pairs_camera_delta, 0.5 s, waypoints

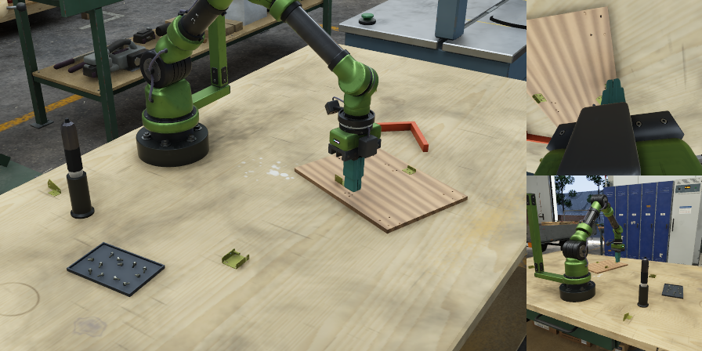R 179 15 1388, 2 88 48, -80 30 -52, 0. Camera 1503, -2 -88 -48

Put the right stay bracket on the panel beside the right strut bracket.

position x=+11 y=+2 z=+8 rotation rx=-0.2 ry=+3.1 rz=+1.3 grip=+1
